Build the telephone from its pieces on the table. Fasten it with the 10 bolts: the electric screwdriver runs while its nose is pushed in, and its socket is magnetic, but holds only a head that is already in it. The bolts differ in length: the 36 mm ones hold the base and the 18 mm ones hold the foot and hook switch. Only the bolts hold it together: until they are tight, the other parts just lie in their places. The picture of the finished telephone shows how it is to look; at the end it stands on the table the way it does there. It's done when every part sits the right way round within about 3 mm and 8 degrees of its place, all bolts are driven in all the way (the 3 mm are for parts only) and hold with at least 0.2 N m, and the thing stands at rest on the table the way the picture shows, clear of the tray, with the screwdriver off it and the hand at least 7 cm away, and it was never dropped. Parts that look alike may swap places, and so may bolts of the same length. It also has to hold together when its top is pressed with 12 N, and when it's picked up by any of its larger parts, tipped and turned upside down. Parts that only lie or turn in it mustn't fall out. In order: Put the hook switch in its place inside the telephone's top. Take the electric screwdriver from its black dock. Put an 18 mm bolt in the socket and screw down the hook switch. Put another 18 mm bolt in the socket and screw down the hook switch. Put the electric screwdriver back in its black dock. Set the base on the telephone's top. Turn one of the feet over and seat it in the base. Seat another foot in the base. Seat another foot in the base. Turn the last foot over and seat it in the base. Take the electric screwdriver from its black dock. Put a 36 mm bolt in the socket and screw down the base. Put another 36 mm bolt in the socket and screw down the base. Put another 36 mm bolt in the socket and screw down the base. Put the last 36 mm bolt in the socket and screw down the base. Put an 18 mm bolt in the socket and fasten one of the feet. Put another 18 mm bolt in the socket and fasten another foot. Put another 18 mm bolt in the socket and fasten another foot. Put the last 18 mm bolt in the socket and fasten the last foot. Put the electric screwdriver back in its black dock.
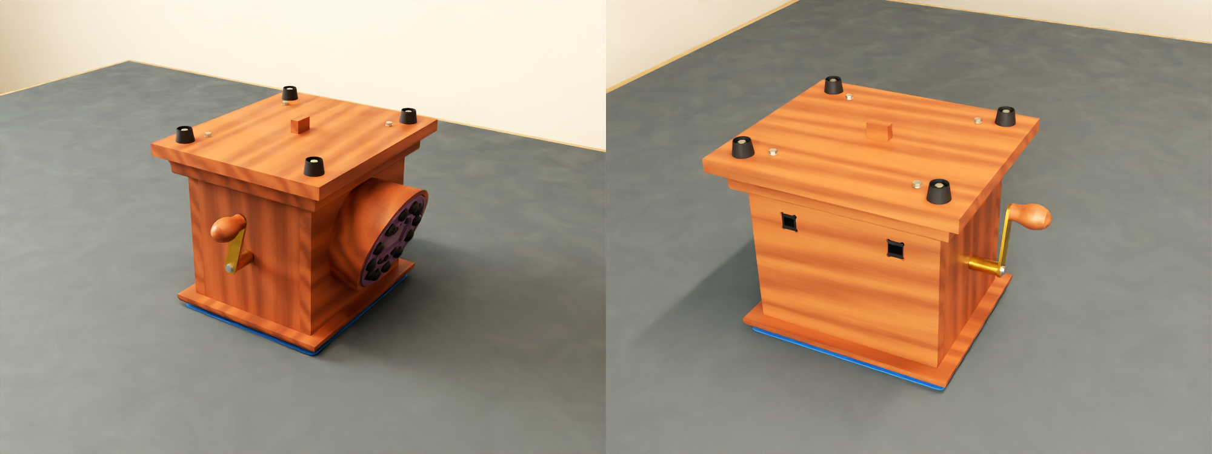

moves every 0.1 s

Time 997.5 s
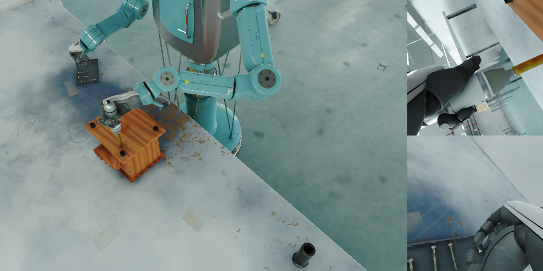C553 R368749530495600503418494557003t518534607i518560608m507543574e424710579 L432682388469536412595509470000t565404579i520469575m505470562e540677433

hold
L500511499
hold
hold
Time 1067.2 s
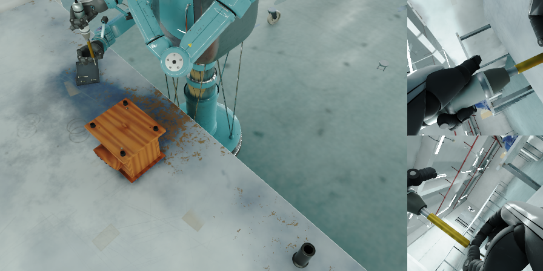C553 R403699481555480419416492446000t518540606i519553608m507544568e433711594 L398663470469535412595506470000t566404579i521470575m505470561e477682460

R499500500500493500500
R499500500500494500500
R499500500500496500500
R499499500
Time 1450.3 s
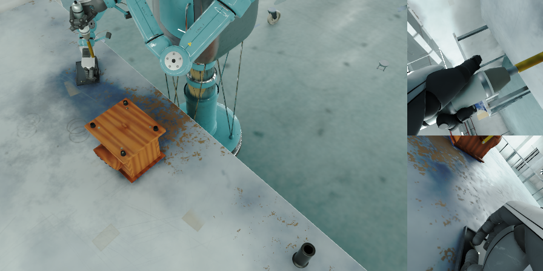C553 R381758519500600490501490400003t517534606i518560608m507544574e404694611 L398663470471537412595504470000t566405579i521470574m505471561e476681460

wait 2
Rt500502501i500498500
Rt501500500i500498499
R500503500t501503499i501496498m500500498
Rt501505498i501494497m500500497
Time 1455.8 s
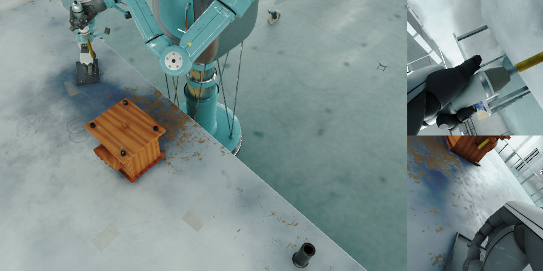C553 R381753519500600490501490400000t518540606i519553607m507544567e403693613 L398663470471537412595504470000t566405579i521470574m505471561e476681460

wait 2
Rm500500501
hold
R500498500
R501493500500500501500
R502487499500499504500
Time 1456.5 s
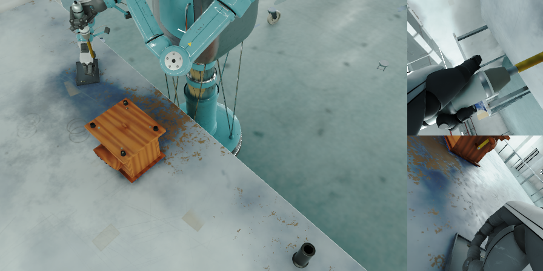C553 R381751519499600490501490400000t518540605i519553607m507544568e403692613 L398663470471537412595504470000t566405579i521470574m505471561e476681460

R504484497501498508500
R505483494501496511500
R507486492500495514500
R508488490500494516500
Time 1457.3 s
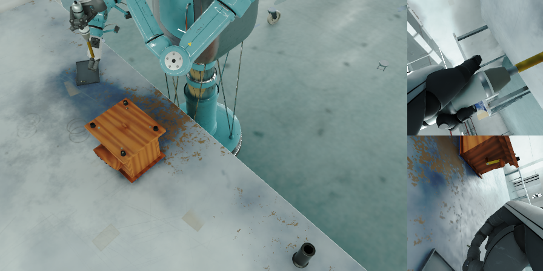C553 R385739512462591486518492402000t518540605i519553607m507544568e407695613 L398663470471537412595504470000t566405579i521470574m505471561e476681460

R510485488498494517500
R510484488497494518500
R509484488497494518500
R510484488496494517500
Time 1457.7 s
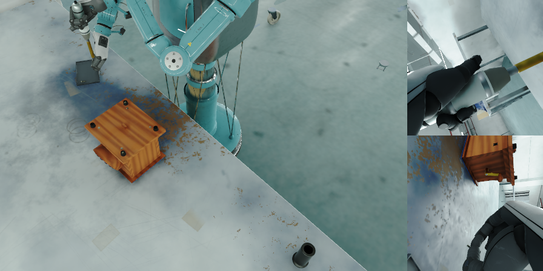C553 R388732507442578478528494404000t518540605i519553607m507544568e411699612 L398663470471537412595504470000t566405579i521470574m505471561e476681460

R511482487496494517500
R512482487495493517500
R512482487495493516500
R512482487495494516500
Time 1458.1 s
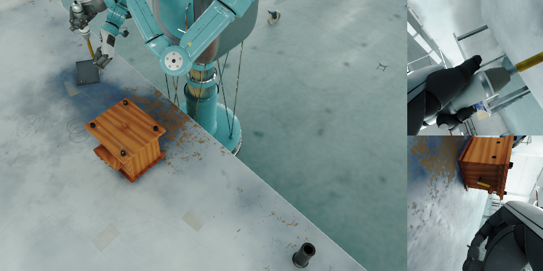C553 R393724501428561467538495408000t518540605i519553607m507544568e416701610 L398663470471537412595504470000t566405579i521470574m505471561e476681460

R513481486494494516500
R514481486494493516500
R515480486493493516500
R515479486493493516500
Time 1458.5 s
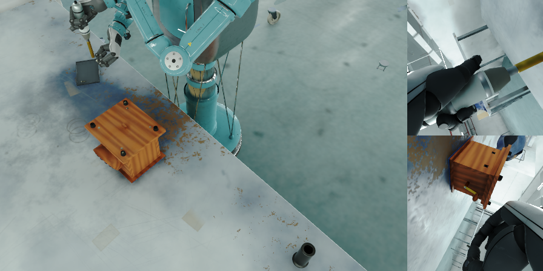C553 R398715495420539455548497412000t518540605i519553607m507544568e420704608 L398663470471537412595504470000t566405579i521470574m505471561e476681460

R514478487493494515500
R510479488494495512500
R505480491496496508500
R500482493497497505500
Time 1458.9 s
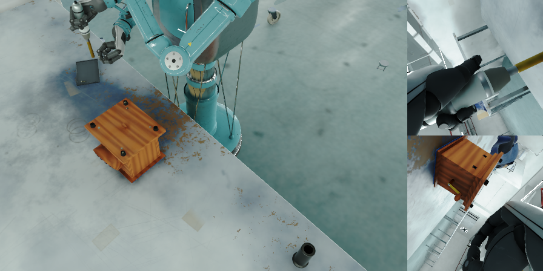C553 R402705490418521447554499416000t518540605i519553607m507544568e422705606 L398663470471537412595504470000t566405579i521470574m505471561e476681460

R498487496
R498492498
hold
hold
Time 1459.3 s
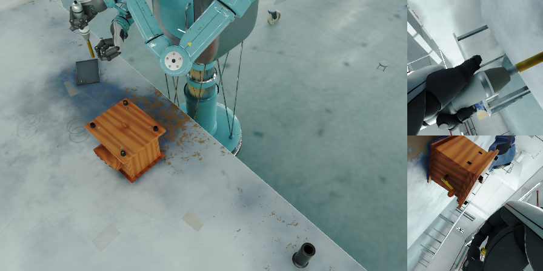C553 R402702489418519445555498417000t518540605i519553607m507544568e419705605 L398663470471537412595504470000t566405579i521470574m505471561e476681460

hold
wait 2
Rt501502500
hold
hold
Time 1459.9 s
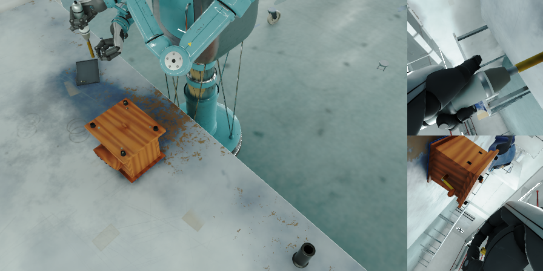C553 R402702489418519445555498417000t518540606i519553607m507544568e419705605 L398663470471537412595504470000t566405579i521470574m505471561e476681460

Rt500501499
hold
hold
hold
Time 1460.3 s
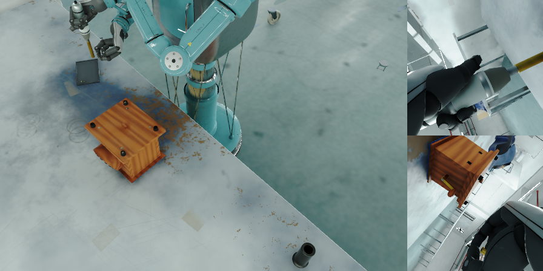C553 R402702489418519445555498417000t518540606i519553607m507544568e419705605 L398663470471537412595504470000t566405579i521470574m505471561e476681460

hold
hold
hold
hold
hold
hold
hold
hold
Rt500502499
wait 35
Ri500499500
hold
hold
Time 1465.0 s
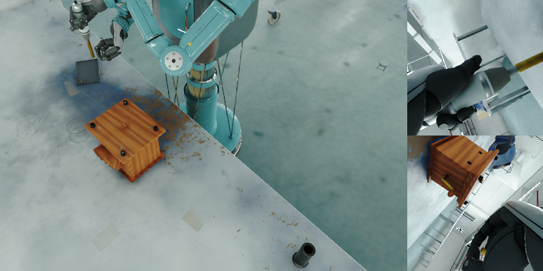C553 R402702489418519445555498417000t518540606i519553608m507544568e419705605 L398663470471537412595504470000t566405579i521470574m505471561e476681460

hold
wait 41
R499500499
R499500497500502500500
R498500494500504500500
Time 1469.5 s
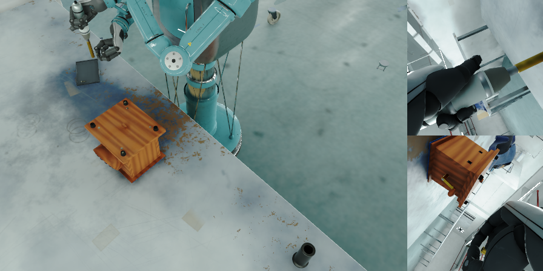C553 R402702488418519446555498416000t518540606i519553608m507544568e420705604 L398663470471537412595504470000t566405579i521470574m505471561e476681460

R498500491500505500500
R497500489500506500500
R497500489500506500500
R497500491500505500500
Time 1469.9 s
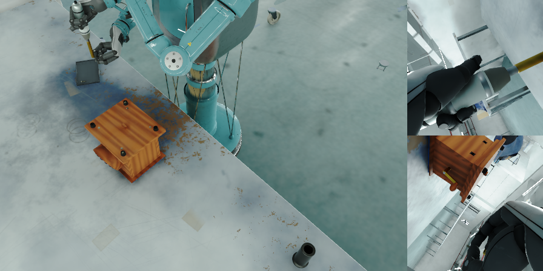C553 R400702484414519453548498412000t518540606i519553608m507544568e424708597 L398663470471537412595504470000t566405579i521470574m505471561e476681460

R498499494500503500500
R499499497500502500500
hold
hold
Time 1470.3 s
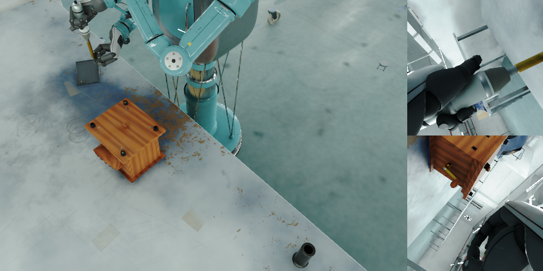C553 R400701483412518456545498411000t518540606i519553608m507544568e426709594 L398663470471537412595504470000t566405579i521470574m505471561e476681460

hold
hold
Ri500498499
hold
hold
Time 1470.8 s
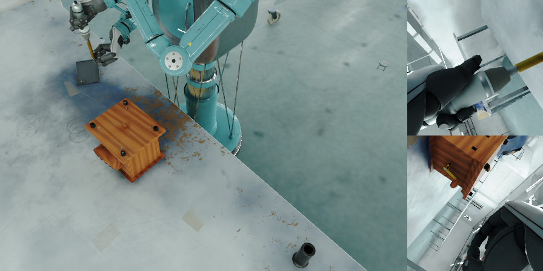C553 R400701483412519456545498411000t518540606i519553608m507544568e426709594 L398663470471537412595504470000t566405579i521470574m505471561e476681460

hold
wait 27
Rt499502499
hold
hold
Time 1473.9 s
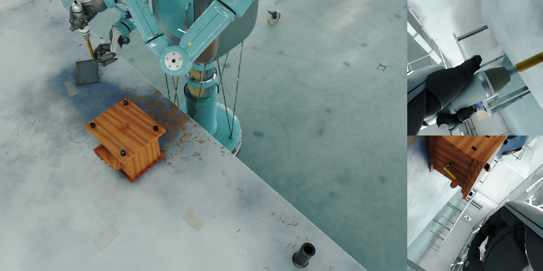C553 R400701483412519456545498411000t517540606i519553608m507544568e426709594 L398663470471537412595504470000t566405579i521470574m505471561e476681460

hold
hold
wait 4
Rt501502499
R500500500500499500500
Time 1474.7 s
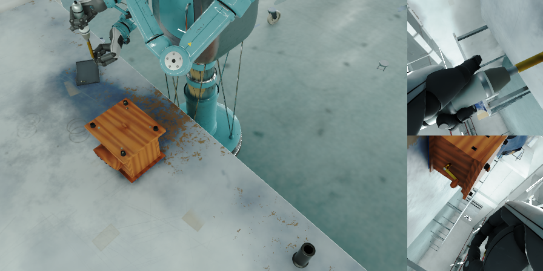C553 R400701483412519456545498411000t517540606i519553608m507544568e426709594 L398663470471537412595504470000t566405579i521470574m505471561e476681460

R500499500500498500500
R501498499500496500500
R501497498501494500500
R501497497501493500500
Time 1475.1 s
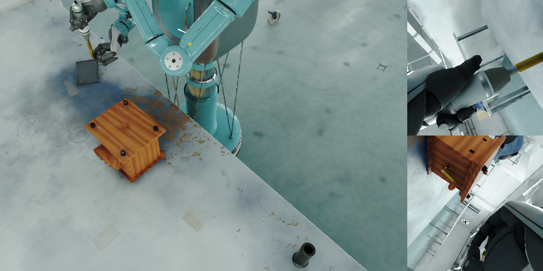C553 R400701482415519451549499413000t518540606i519553608m507544568e422708595 L398663470471537412595504470000t566405579i521470574m505471561e476681460

R501497498500493500500
R501497499500495500500
R501496499500496500500
R501497499500497500500
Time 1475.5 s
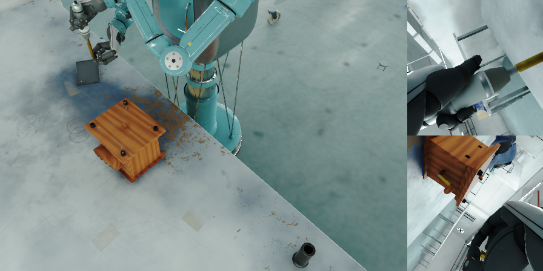C553 R401699481419519445556499417000t518540606i519553608m507544568e416706596 L398663470471537412595504470000t566405579i521470574m505471561e476681460

R500498500500497500500i500499500
R499498500500496500500
R500499500500495500500
R500500500500496500500
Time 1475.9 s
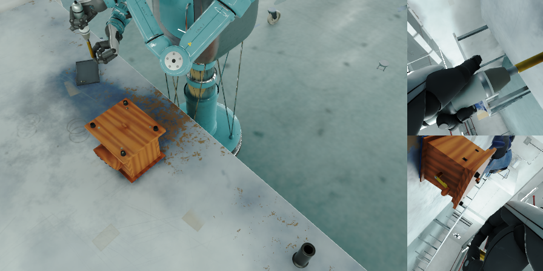C553 R401699481422519440561499421000t518540606i519553608m507544568e412704597 L398663470471537412595504470000t566405579i521470574m505471561e476681460

R501500501500497500500
R500499501500499500500
R500499501500502500500
R499499500500505500500i500498499
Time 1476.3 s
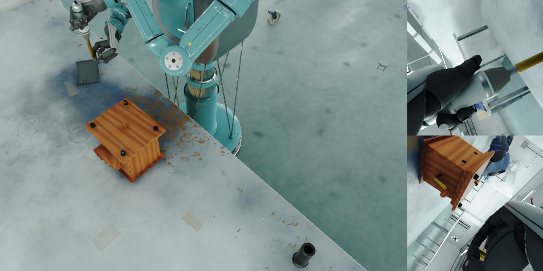C553 R401699481423519439562499421000t518540606i519553608m507544568e411703598 L398663470471537412595504470000t566405579i521470574m505471561e476681460

R500500500500506500500
R499500499500507500500
R499500499500507500500
R500500499500507500500
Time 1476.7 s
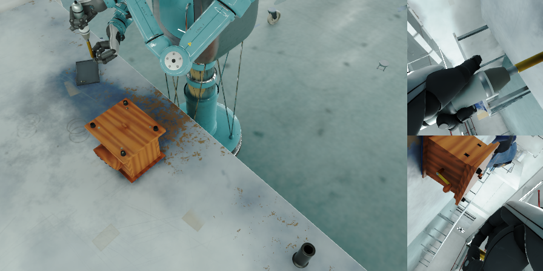C553 R400698481418519447554499416000t518540606i519553608m507544568e417706595 L398663470471537412595505470000t566405579i521470574m505471561e476681460

R501500499500505500500
R501500499
R501500499
R502500500500498500500
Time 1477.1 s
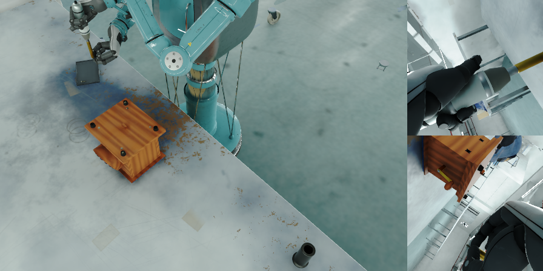C553 R400699481415519450550499414000t518540606i519553608m507544568e421708593 L398663470471537412595504470000t566405579i521470574m505471561e476681460

R502499501500496500500
R501499502500494500500
R499499502500493500500
R499500502500493500500
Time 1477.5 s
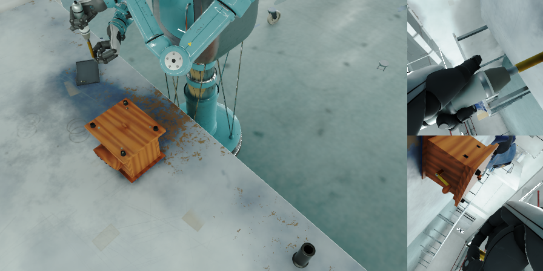C553 R401698481419519444557499418000t518540606i519553608m507544568e416705596 L398663470471537412595504470000t566405579i521470574m505471561e476681460

R498500501500494500500
R498499501500495500500
R499499500
hold
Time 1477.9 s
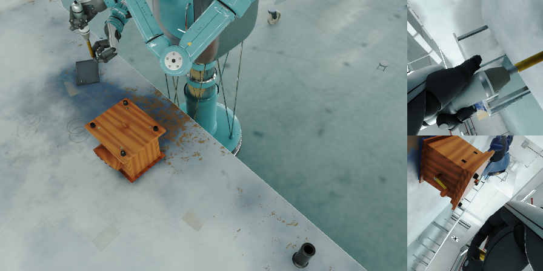C553 R401698482423519439562499422000t518540606i519553608m507544568e411703598 L398663470471537412595505470000t566405579i521470574m505471561e476681460

R500500499500502500500
R500500499500503500500
R501500499500505500500
R501500499500505500500
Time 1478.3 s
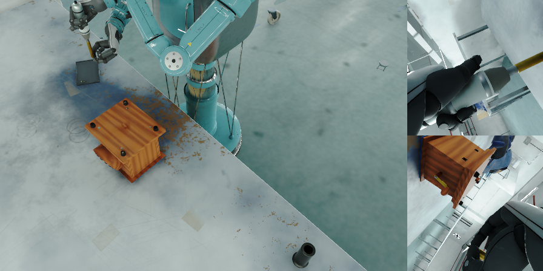C553 R401698481421519442559499419000t518540606i519553608m507544568e413704597 L398663470471537412595505470000t566405579i521470574m505471561e476681460

R501502500500503500500
R500504500
R500506500
R500507500
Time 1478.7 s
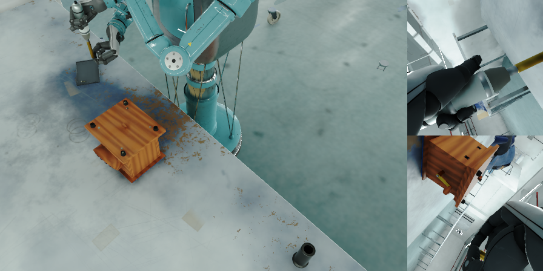C553 R401699481419519444557499418000t518540606i519553608m507544568e416705596 L398663470471537412595504470000t566405579i521470574m505471561e476681460

R500508500
R500507500
R500506500
R500503500t500501500
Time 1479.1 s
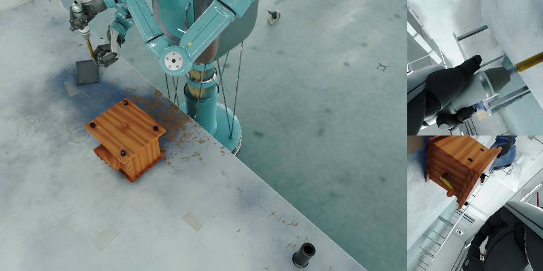C553 R401702481419519444557499418000t518541605i519552608m507544568e417706597 L398663470471537412595504470000t566405579i521470574m505471561e476681460

Ri500498499
hold
hold
hold
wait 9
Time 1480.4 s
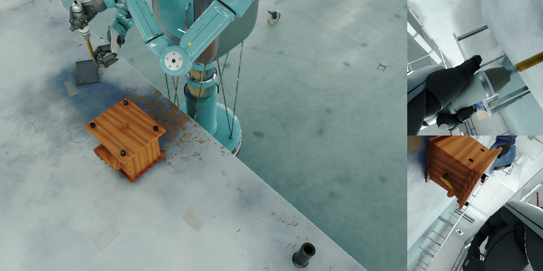C553 R401703481419519444557499418000t518541606i519552608m507544568e417706597 L398663470471537412595504470000t566405579i521470574m505471561e476681460

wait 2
R502500501
R507501504t500499500i500501500m499500502
R513500508499501500500t500497500i500504500m499499504
R520498513t500493501i499508500m500499504
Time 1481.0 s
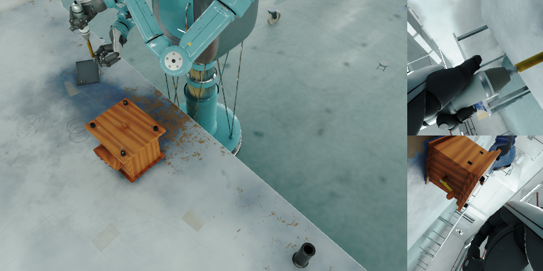C553 R402703482419519444557499418000t518540606i519552608m506544569e420707599 L398663470471537412595504470000t566405579i521470574m505471561e476681460

R522496514m500499504
R514497509m500500502
Rm500500502
hold
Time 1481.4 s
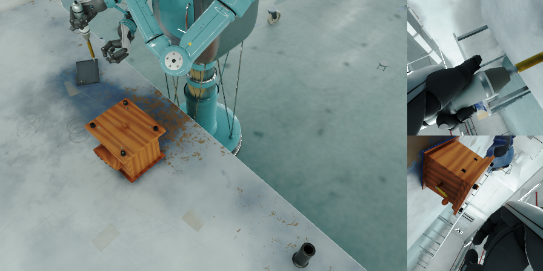C553 R409702487419519445556498417002t518534607i518560608m506543573e425707602 L398663470471537412595504470000t566405579i521470574m505471561e476681460

hold
hold
hold
hold
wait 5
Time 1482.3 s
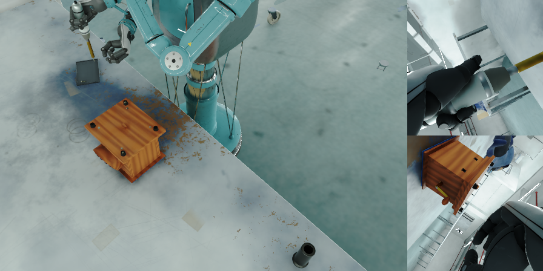C553 R409702487419519445556498417003t518534607i518560608m506543574e425707602 L398663470471537412595504470000t566405579i521470574m505471561e476681460

hold
hold
hold
hold
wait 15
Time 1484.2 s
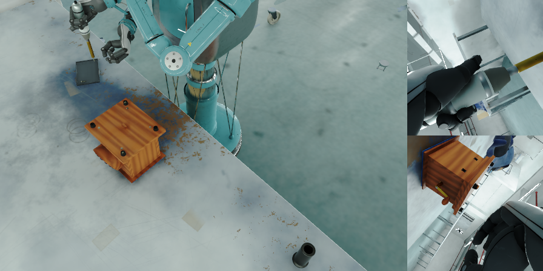C553 R409702487419519445556498417003t518534607i518560608m506543574e425707602 L398663470471537412595504470000t566405579i521470574m505471561e476681460

hold
hold
hold
hold
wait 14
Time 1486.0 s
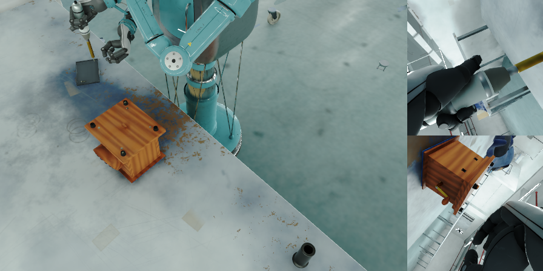C553 R409702487419519445556498417003t518534607i518560608m506543574e425707602 L398663470471537412595504470000t566405579i521470574m505471561e476681460

hold
hold
hold
hold
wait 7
